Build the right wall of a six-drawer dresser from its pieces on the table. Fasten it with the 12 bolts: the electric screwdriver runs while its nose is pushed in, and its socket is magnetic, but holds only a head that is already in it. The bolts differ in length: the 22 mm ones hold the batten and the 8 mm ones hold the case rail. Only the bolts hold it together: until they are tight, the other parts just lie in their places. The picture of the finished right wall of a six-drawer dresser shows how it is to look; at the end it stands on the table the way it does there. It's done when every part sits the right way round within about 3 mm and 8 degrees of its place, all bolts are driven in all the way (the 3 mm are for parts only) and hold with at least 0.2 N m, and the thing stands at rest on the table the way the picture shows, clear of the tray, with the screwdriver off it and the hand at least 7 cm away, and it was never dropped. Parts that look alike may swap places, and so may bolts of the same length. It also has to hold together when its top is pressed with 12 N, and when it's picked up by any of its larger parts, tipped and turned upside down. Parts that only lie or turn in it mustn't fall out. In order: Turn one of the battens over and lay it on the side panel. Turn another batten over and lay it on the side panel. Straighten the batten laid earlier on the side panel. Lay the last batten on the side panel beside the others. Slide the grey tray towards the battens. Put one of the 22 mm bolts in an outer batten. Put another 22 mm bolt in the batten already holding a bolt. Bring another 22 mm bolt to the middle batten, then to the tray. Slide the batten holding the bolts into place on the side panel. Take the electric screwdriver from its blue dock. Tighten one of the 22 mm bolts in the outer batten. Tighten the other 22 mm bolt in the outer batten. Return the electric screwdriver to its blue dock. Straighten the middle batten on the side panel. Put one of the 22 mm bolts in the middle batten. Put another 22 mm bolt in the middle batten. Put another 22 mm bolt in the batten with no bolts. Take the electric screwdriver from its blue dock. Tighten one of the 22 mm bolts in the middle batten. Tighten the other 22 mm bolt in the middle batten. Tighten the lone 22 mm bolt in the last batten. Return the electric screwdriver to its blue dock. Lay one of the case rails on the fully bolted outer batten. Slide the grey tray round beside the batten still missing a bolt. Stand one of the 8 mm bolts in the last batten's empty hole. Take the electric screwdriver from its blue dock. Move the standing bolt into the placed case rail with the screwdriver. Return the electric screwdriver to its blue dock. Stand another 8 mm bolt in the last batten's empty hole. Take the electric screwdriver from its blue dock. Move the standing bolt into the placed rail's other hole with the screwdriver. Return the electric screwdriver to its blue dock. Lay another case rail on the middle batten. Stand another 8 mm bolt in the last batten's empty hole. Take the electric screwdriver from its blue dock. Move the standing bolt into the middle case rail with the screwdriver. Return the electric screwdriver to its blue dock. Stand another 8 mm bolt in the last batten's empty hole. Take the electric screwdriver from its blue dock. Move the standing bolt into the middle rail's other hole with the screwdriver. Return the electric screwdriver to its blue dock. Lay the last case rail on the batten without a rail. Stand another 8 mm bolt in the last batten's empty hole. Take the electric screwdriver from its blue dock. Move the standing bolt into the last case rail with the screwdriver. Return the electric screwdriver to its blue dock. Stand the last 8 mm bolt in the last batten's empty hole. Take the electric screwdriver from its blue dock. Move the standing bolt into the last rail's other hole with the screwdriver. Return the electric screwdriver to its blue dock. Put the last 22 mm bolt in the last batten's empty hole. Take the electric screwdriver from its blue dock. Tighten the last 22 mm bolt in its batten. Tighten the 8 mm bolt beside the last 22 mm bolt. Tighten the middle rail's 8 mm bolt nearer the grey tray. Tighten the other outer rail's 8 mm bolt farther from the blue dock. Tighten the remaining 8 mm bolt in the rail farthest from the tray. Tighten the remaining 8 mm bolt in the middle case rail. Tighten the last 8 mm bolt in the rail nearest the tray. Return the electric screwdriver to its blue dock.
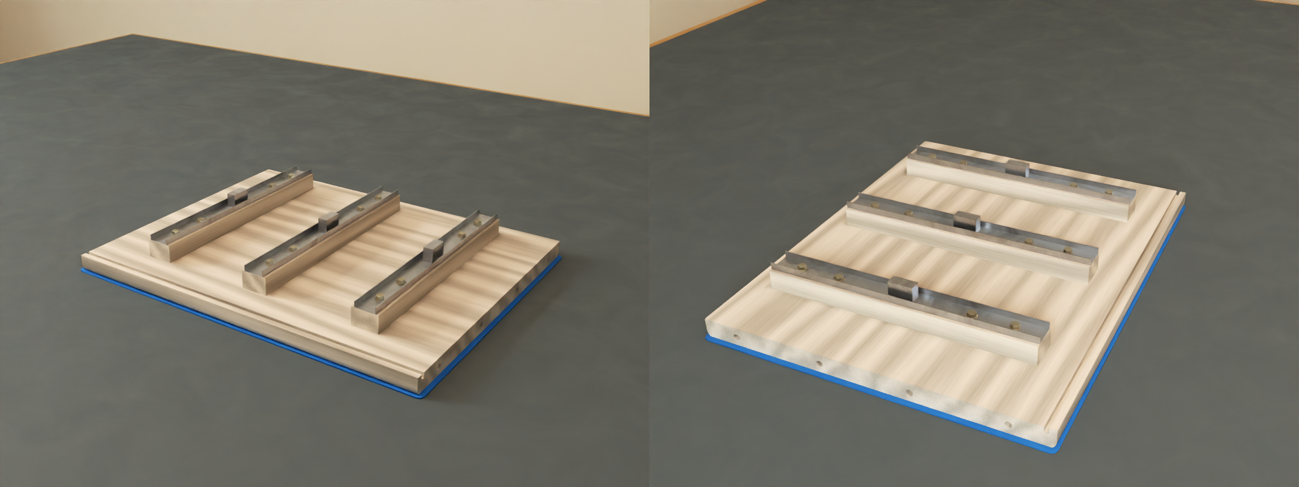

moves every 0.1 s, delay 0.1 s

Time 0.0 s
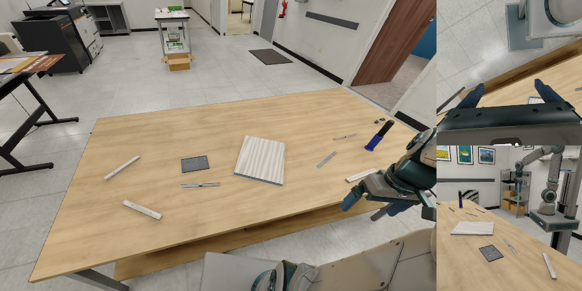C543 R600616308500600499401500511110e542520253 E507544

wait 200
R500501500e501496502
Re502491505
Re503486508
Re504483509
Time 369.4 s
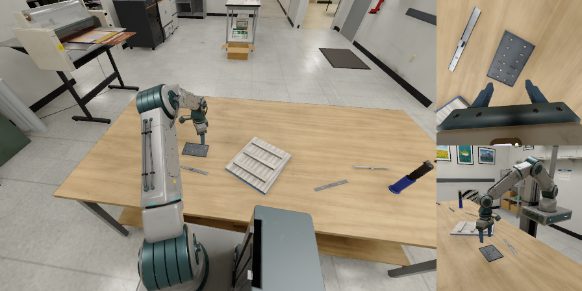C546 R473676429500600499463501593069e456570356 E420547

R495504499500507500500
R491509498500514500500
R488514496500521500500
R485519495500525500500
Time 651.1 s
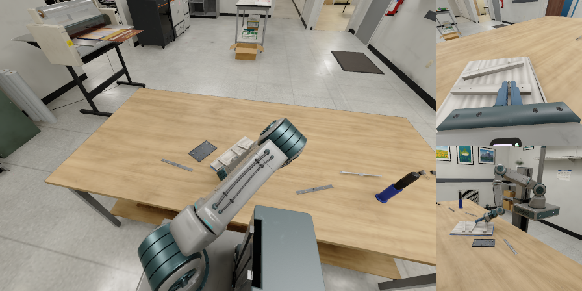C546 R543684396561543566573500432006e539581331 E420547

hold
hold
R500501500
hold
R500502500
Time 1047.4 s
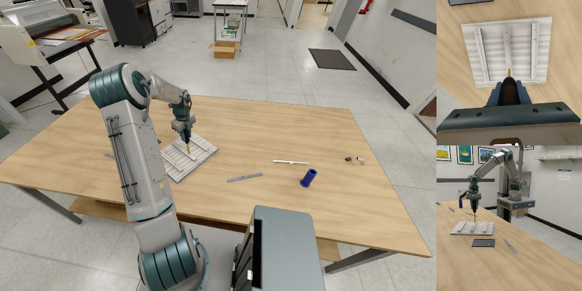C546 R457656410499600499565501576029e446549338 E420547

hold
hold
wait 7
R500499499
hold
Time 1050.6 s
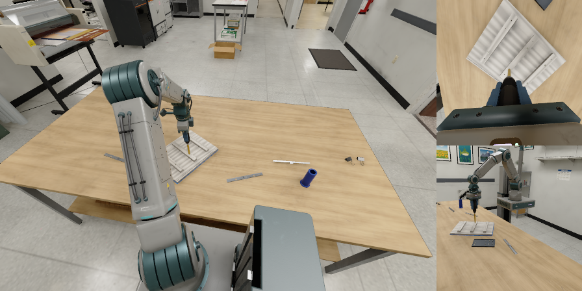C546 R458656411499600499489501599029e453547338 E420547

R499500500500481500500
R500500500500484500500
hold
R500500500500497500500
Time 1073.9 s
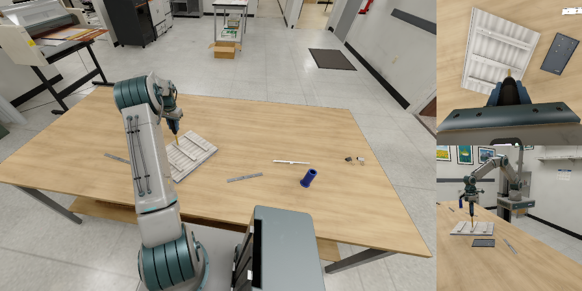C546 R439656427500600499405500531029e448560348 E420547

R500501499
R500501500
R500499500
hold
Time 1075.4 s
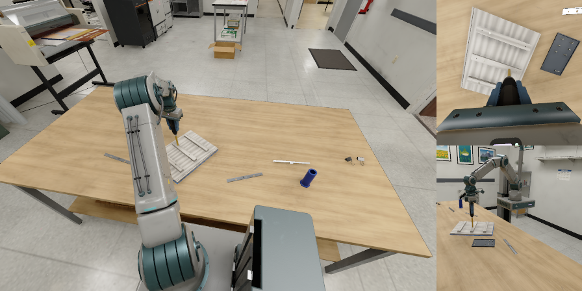C546 R439656427500600499405500531029e448560348 E420547

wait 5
R500500500
R501502500
R501504500500501500500
R500505499
hold
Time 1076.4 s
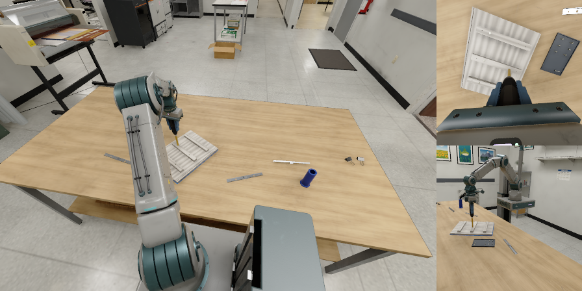C546 R439656428500600499405500531029e448560349 E420547

R500504499
R500504500500501500500
R500505500
hold
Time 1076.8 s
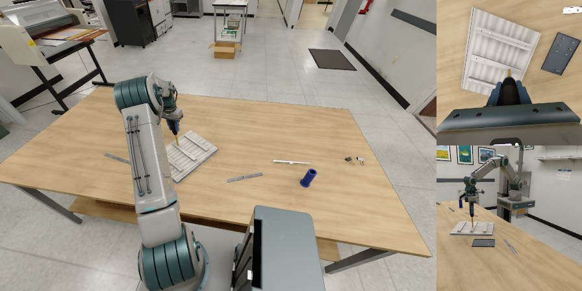C546 R439657427500600499405500532029e448561349 E420547

hold
R500504499500501500500
R500504500
hold
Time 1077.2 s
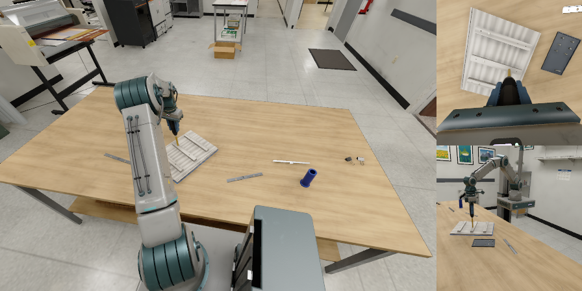C546 R439657427499600499406500533029e448561349 E420547

R500504500
R500504500
R500505500500501500500
hold
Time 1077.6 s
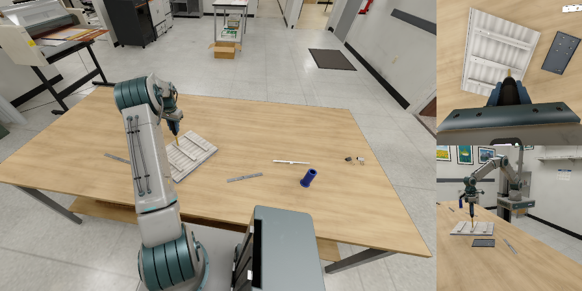C546 R439658427500600499406500533029e448561349 E420547

hold
hold
R500504500500501500500
hold
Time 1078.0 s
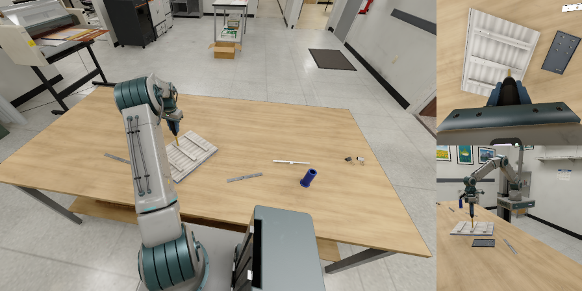C546 R439658428500600498406500534029e448561349 E420547

R500505500
hold
R500505500500501500500
hold
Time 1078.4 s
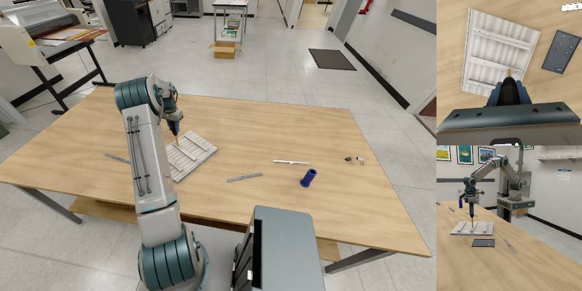C546 R439658428500600498406500535029e448561349 E420547

hold
hold
R500505500500501500500
hold
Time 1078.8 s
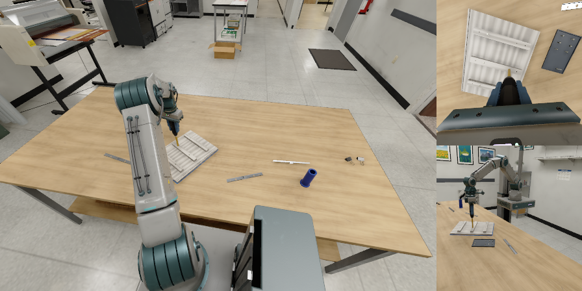C546 R439658428499600498407500536029e448561349 E420547

hold
hold
hold
R500505500501501500500
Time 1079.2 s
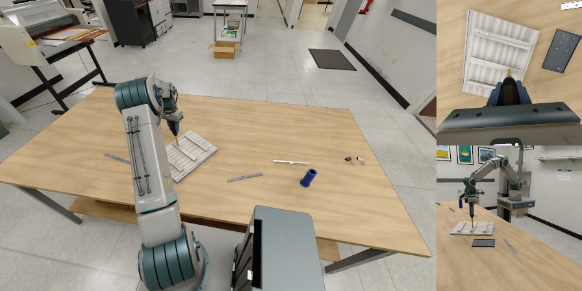C546 R439658428499600498407500537029e448562349 E420547

hold
R500504500500501500500
hold
R500505500500501500500
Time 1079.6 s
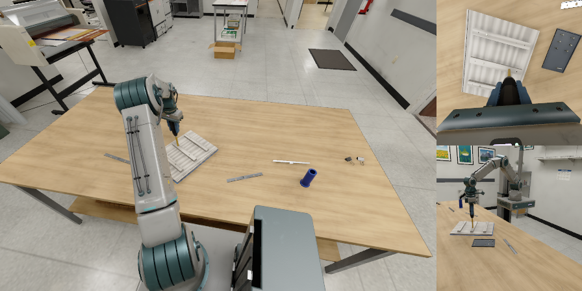C546 R439658428500600499407500538029e448561349 E420547

hold
R500505500
hold
R500505500500501500500
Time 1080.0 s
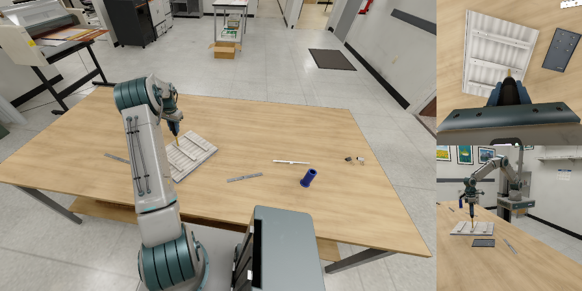C546 R439659428500600498408500539029e448561349 E420547

hold
hold
hold
R500505500500501500500
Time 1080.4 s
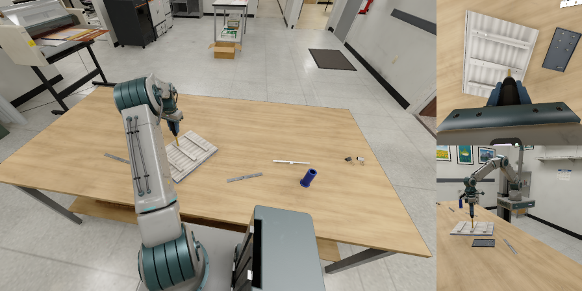C546 R439659427500600499408500539029e447562349 E420547

hold
hold
hold
R500505500500501500500
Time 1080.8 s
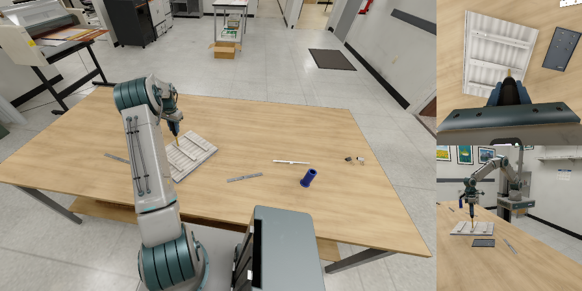C546 R439659427500600499408500540029e447562349 E420547

hold
hold
R500505500500501500500
hold
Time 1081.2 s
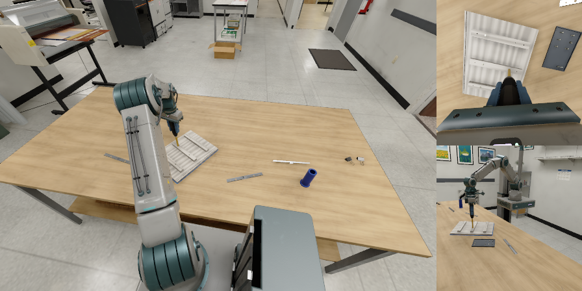C546 R439659428500600499409500541029e447562349 E420547

hold
hold
R501505500500501500500
hold
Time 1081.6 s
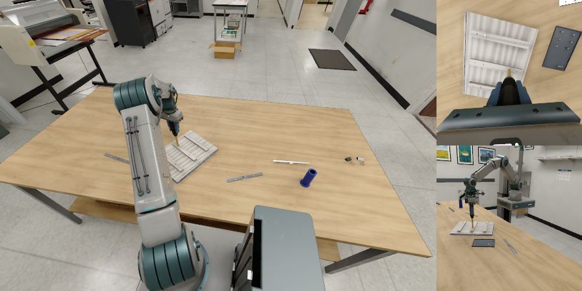C546 R439659428500600498409500542029e447562349 E420547

hold
R500505500
R500505500500501500500
hold
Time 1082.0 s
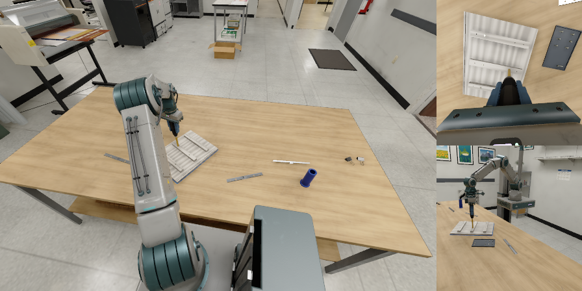C546 R439659428500600498409500542029e447562349 E420547

R500505500500501500500
hold
R500500500500500500500
hold
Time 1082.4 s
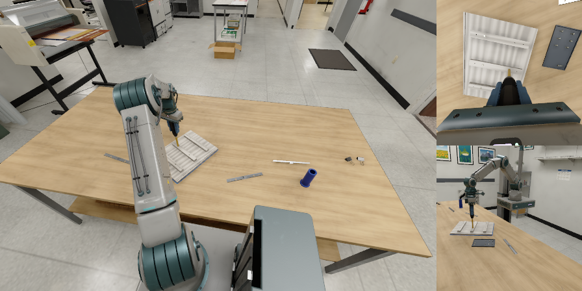C546 R439659427500600498410500543029e447562349 E420547

R500501500
hold
hold
hold
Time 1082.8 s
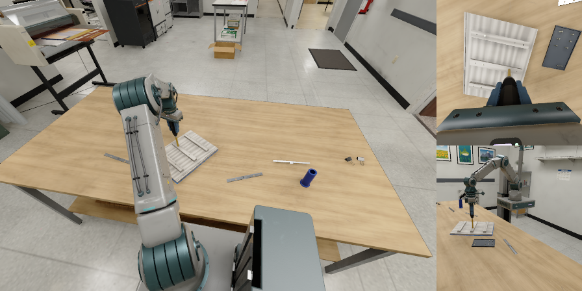C546 R439658427500600498409500542029e447561349 E420547

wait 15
R500501500
R500499500
R500495500
R500490499
R500485496
R501485488
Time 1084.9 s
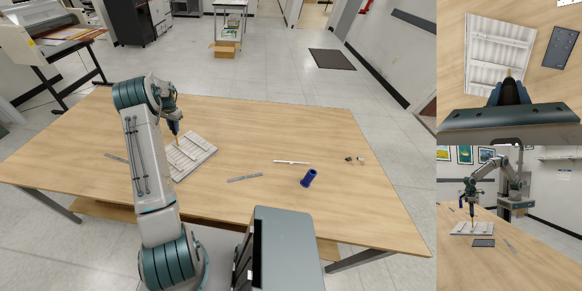C546 R439655427500600499409500542029e447560347 E420547

R502490480
R503493471
R503495464
R503496459
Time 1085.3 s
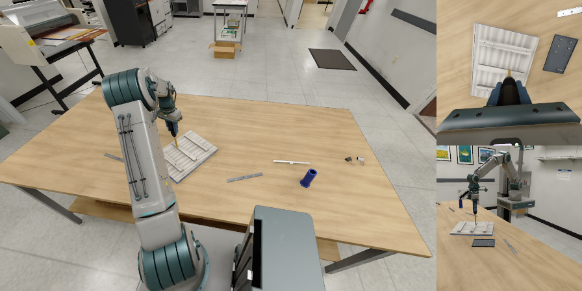C546 R440653418500600499409500542029e448553342 E420547

R504497458
R505499460
R504501465
R504503473
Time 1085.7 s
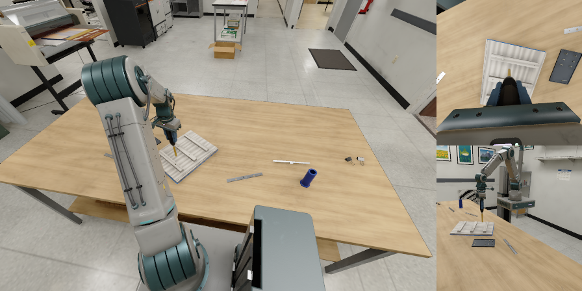C546 R441652402500600499409500542029e448543332 E420547

R502504482
R501504491
R500504497
hold
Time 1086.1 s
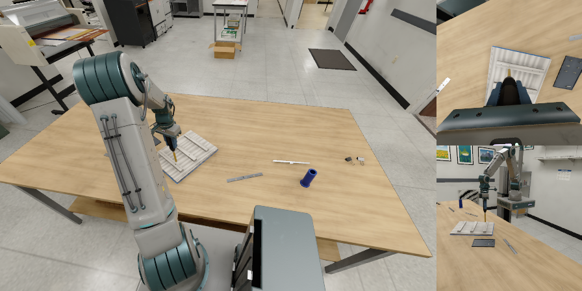C546 R442654395500600499409500542029e449539328 E420547

hold
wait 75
R500499499
R499500497
R498500496
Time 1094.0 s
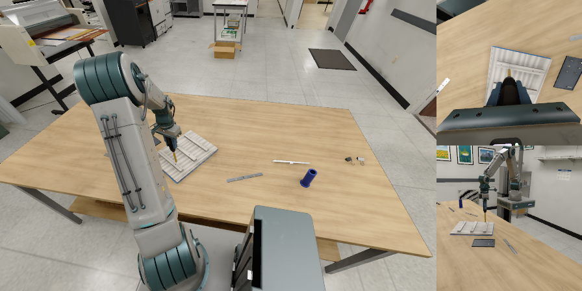C546 R442655395500600498409500542029e449540328 E420547

R498500496
R499500496
R499500497
R499500498
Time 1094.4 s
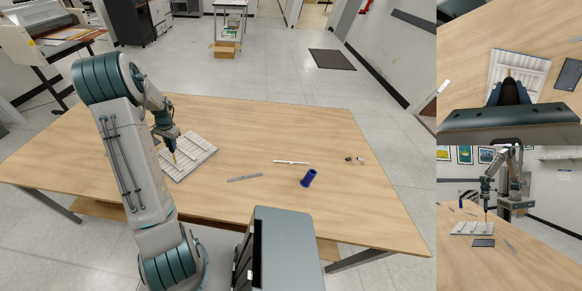C546 R441655394500600498409500542029e449539327 E420547

hold
R500500499
R501500499
R501501499
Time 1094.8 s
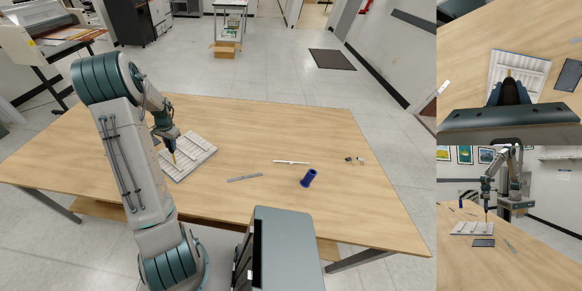C546 R441656393500600498409500542029e449539327 E420547

R500501500
hold
R499500500
R500500500
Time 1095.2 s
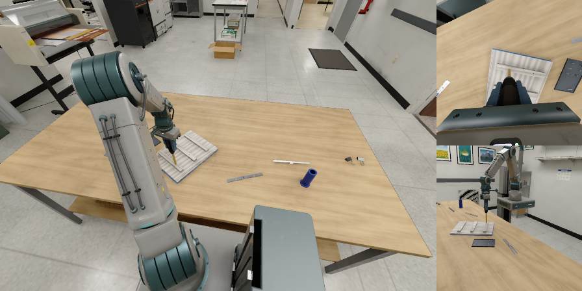C546 R441656393500600498409500542029e449539327 E420547

R500499500
hold
hold
hold
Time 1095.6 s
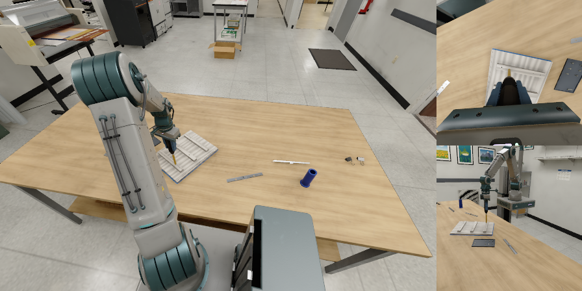C546 R441656393500600498409500542029e448539327 E420547

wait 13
R500499500501497500500
R499499500501490500500
R500500499500484500500
R501500499500482500500
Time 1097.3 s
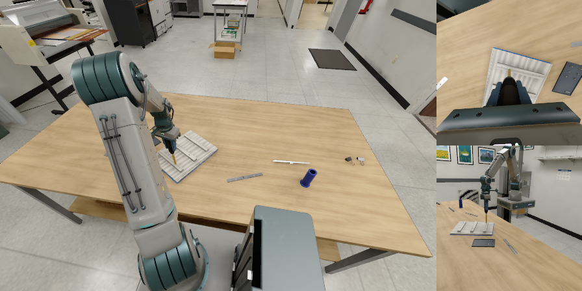C546 R441656393500600499405500531029e449539328 E420547

R500500499500481500500
R499500500500481500500
R499500500500481500500
R500500500500482500500
